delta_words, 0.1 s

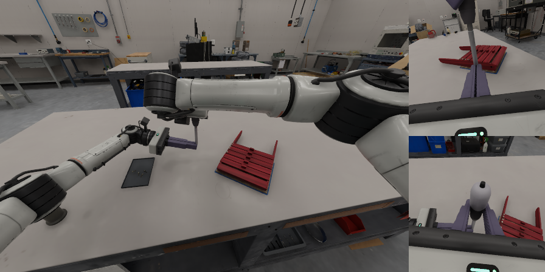R -30 223 453, 17 56 81, 98 0 -21, 29. L -42 361 444, 98 20 -3, -3 0 -100, 2. Base. Camera 447, 0 57 82, 100 0 0

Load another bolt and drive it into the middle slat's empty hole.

R up 1 tipaway 0 close 10 L up 1 tipright 1 close 2 B500500500
